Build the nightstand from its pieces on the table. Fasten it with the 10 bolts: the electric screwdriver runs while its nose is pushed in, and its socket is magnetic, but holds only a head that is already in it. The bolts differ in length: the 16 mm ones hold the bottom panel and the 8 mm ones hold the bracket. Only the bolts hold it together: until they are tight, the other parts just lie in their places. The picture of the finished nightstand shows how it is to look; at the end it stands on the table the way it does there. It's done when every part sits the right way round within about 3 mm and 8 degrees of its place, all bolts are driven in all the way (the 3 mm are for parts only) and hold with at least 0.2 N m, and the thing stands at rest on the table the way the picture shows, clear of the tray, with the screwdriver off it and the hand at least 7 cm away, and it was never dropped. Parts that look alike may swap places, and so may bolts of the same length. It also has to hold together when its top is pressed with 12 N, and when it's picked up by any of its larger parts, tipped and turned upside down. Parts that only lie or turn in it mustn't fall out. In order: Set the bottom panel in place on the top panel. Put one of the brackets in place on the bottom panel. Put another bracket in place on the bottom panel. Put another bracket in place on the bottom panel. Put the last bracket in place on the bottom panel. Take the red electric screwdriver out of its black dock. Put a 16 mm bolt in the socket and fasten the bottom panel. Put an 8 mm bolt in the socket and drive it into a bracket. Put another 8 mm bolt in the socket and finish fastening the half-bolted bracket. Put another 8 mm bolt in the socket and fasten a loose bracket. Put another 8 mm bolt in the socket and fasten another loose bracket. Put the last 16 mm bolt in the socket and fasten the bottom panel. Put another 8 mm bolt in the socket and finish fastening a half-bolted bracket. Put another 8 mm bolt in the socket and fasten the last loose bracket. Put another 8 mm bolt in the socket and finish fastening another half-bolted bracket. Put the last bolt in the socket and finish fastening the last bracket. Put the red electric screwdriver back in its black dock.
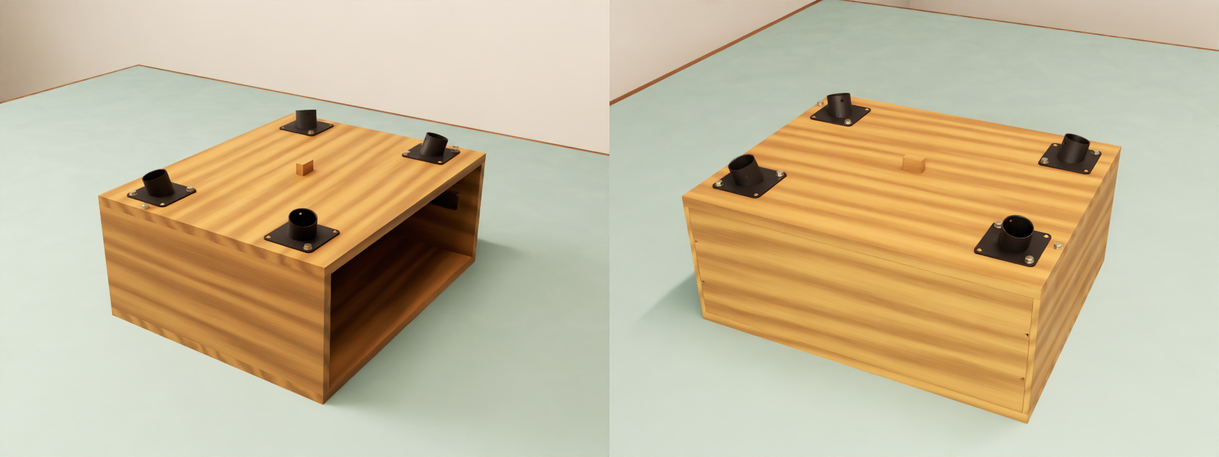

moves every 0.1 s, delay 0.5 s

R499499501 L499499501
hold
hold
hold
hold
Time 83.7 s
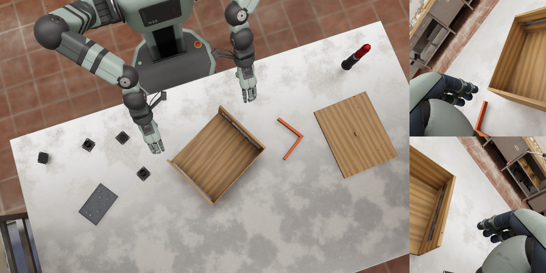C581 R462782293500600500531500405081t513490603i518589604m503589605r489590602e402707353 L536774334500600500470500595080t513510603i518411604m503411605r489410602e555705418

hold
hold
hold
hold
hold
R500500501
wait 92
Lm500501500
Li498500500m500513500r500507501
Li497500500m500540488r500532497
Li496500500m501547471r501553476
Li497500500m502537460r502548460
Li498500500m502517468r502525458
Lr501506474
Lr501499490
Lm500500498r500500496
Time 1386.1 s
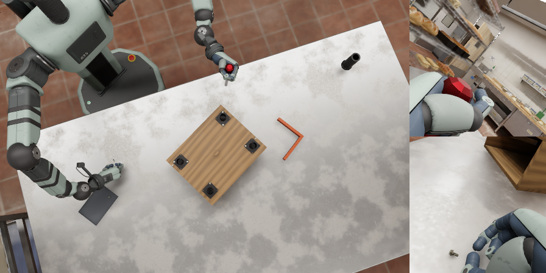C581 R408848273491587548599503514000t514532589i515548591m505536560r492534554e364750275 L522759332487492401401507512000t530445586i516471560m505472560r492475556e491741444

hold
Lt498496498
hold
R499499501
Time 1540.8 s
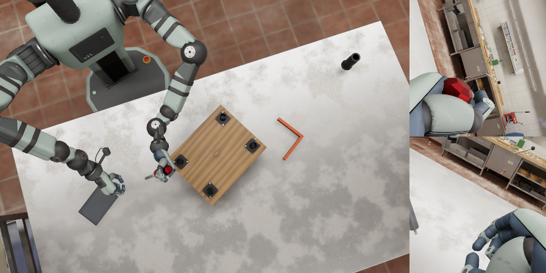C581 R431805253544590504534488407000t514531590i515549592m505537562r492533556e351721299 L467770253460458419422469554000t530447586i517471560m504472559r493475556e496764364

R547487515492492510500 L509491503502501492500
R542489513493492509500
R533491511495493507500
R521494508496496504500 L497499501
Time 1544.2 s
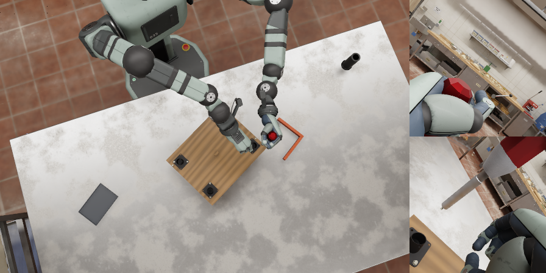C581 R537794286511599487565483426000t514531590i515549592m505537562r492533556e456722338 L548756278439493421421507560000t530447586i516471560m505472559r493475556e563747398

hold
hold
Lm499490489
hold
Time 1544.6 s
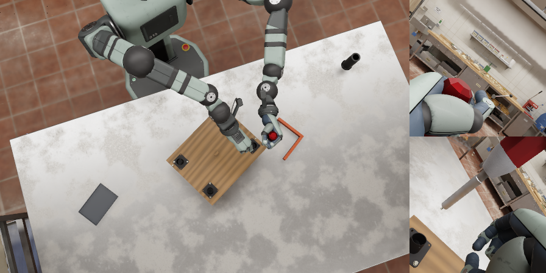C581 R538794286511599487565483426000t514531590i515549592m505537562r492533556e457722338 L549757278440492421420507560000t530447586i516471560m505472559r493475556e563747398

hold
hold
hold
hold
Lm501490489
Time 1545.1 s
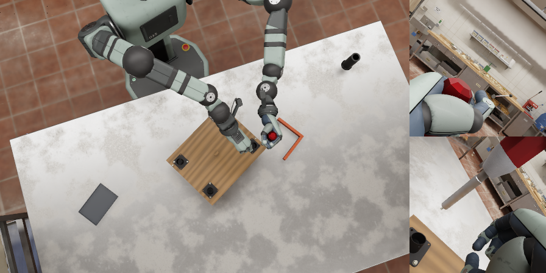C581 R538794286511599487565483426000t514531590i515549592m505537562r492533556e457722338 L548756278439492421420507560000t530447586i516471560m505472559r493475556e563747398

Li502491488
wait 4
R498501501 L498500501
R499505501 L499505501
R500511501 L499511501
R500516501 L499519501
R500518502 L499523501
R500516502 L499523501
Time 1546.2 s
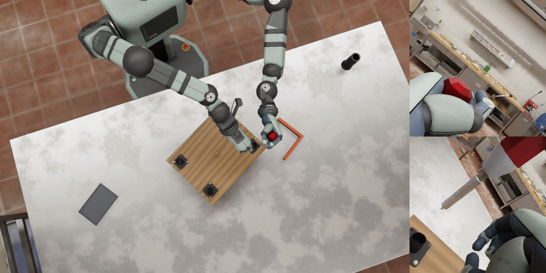C581 R538794286511599487565483426000t514531590i515549592m505537562r492533556e457722338 L548757278439492421420507560000t530447586i517471560m505472559r493475556e563747398

R499511501 L499520501
R498505501 L499516501
L499511501
L498506501m499490489
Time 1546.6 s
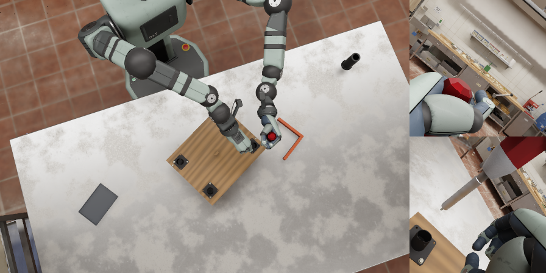C581 R538799286511599487565483426000t514531590i515549592m505537562r492533556e458724337 L548762278439493421420507560000t530447586i517471560m505472559r493475556e563750397

L498503501501500500500
hold
hold
hold
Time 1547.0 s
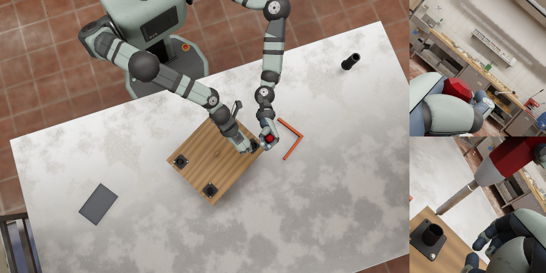C581 R539804286511599487565483426000t514531590i515549592m505537562r492533556e460727336 L549771278439492421420507560000t530447586i517471560m505472559r493475556e563755396

hold
Lm500490489
hold
hold
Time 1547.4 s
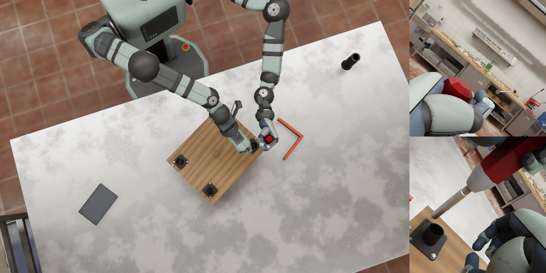C581 R539804287511599487565483426000t514531590i515549592m505537562r492533556e460727336 L549773278439493421420506560000t530447586i517471560m504472559r493475556e563756395

Lm501490489
hold
hold
hold
hold
Li501491487
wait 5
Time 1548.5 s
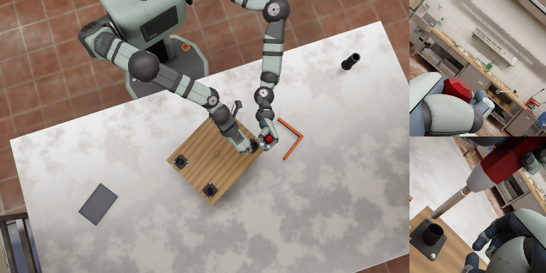C581 R539804286511599487565483426000t514531590i515549592m505537562r492533556e460727336 L549773278439493421420506560000t530447586i516471560m505472559r493475556e563756395

hold
hold
Lm500490490
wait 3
Lm499491489
hold
hold
Li502491488
hold
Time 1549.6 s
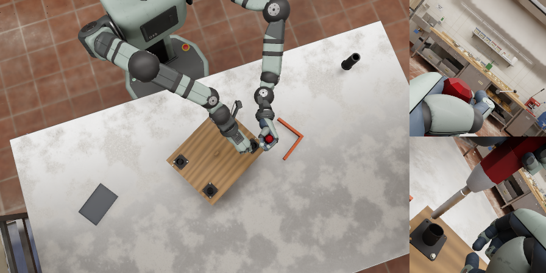C581 R539804286511599487565483426000t514531590i515549592m505537562r492533556e460727336 L549773278439493421420506560000t530447586i516471560m505472560r493475556e563756395

Lm500490489
hold
hold
Lm501490489
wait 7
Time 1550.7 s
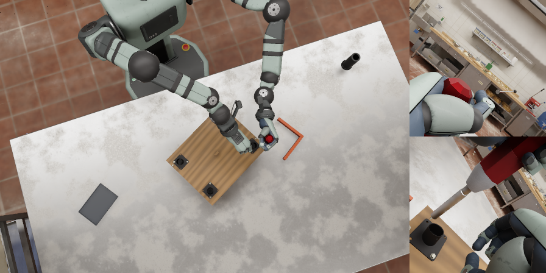C581 R539804286511599487565483426000t514531590i515549592m505537562r492533556e460727336 L549773278439493421420506560000t530447586i516471560m505472559r493475556e563756395

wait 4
L498499501
L497499502
L496499503m499490489
L496499503
L497501502
L498502501
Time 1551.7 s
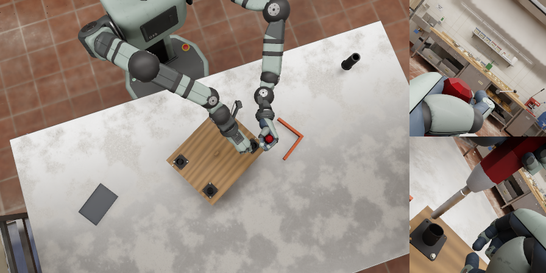C581 R539804286511599487565483426000t514531590i515549592m505537562r492533556e460727336 L549773278439493421420506560000t530447586i516471560m505472559r493475556e563756395

L498502500
L498501500
L498501501
L498500501m501490490
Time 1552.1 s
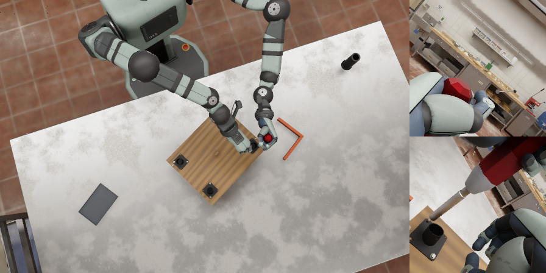C581 R539804286511599487565483426000t514531590i515549592m505537562r492533556e460727336 L548773279440493421420506560000t530447586i516471560m504472559r493475556e564756396

hold
hold
hold
hold
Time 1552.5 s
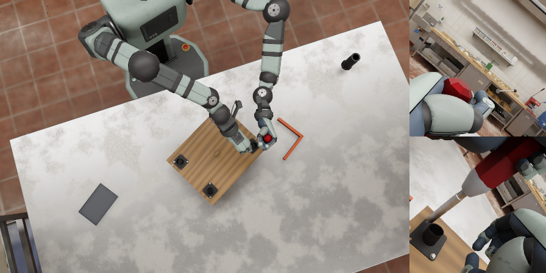C581 R539804286511599487565483426000t514531590i515549592m505537562r492533556e460727336 L548775279440493421420506560000t530447586i516471560m504472559r493475556e563757395

hold
Lm500491489
hold
L498499501
L498502501
L498504501
L498505500
L498507500
L499507500
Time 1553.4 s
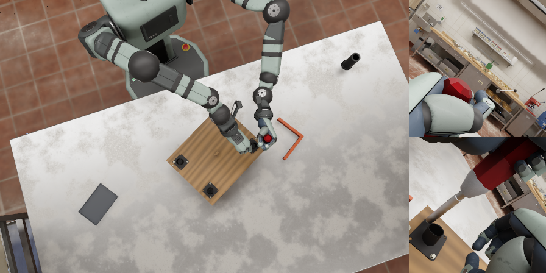C581 R539804286511599487565483426000t514531590i515549592m505537562r492533556e460727336 L548775279439493421420506560000t530447586i516471560m505472560r493475556e563757395

hold
hold
Li502491487
hold
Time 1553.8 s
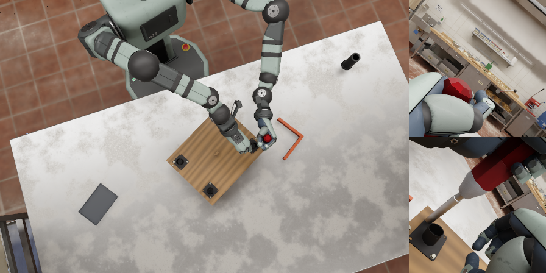C581 R539804287511599487565483426000t514531590i515549592m505537562r492533556e460727336 L548776279439493421420507560000t530447586i516471560m505472559r493475556e563758395

hold
L498505501e497502496
L498506501
hold
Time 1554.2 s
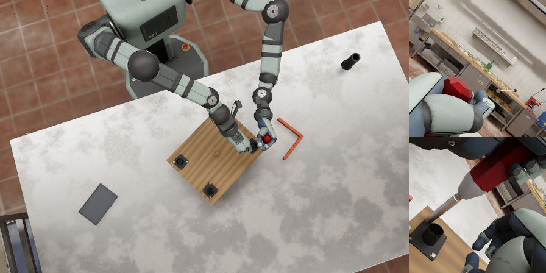C581 R538804287511599487565483426000t514531590i515549592m505537562r492533556e460727336 L548777279439493421420507560000t530447586i517471560m505472560r493475556e563758395

Lm499490489
R499500500
L499506500i501491487
hold
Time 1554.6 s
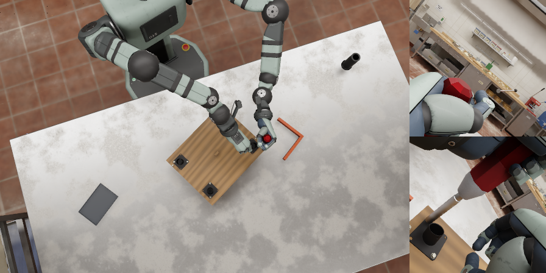C581 R539804287511599487565483426000t514531590i515549592m505537562r492533556e460727336 L548777279439493421420507560000t530447586i517471560m505472559r493475556e563757394

L499506501
L499506501
hold
L499507500
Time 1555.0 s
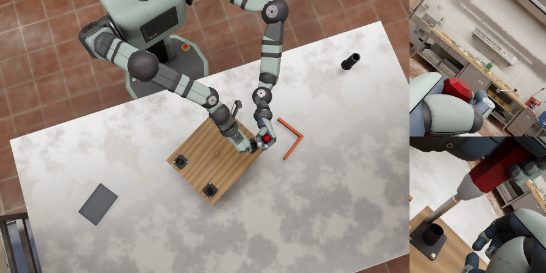C581 R539804287511599487565483426000t514531590i515549592m505537562r492533556e459728337 L548777279439493421420507560000t530447586i517471560m504472559r493475556e563757394

hold
L499506501m500491489r498490488
hold
hold
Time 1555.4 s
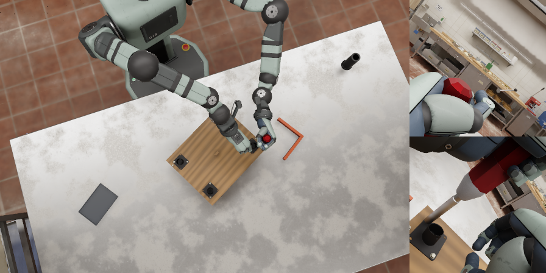C581 R539804287511599487565483426000t514531590i515549592m505537562r492533556e459728337 L548777279439493421420507560000t530447586i516471560m504472559r493475556e563757394

L499507501m501490489
hold
Lr499490488
L499506500i502491487m500491489
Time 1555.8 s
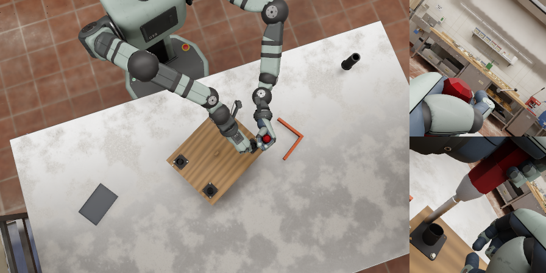C581 R539804287511599487565483426000t514531590i515549592m505537562r492533556e459728337 L548777279439493421420507560000t530447586i516471560m504472559r492475556e563757394

Lr500490487
hold
L499507501
hold
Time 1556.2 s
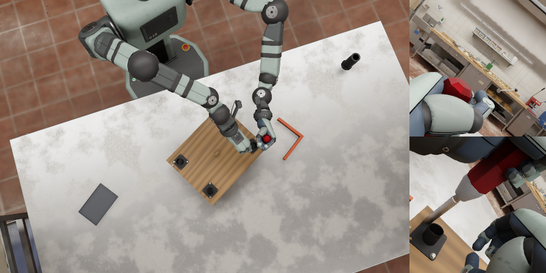C581 R539804287511599487565483426000t514531590i515549592m505537562r492533556e459728337 L548778279440493420420507560000t530447586i516470561m505471560r492474556e563758394

hold
hold
hold
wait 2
Lr499490486
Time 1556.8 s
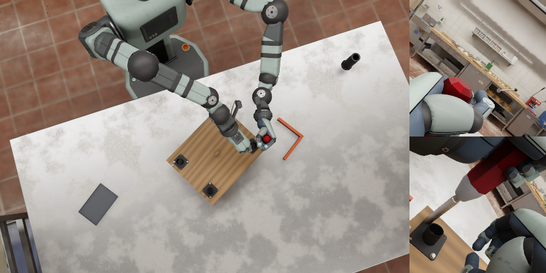C581 R539804287511599487565483426000t514531590i515549592m505537562r492533556e459728337 L548778279439493421420507560000t530447586i517471560m505472560r493475556e563758394

Li501491487m499491488
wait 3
L499506501
L499503500
L499499500
L499492501
L500485501
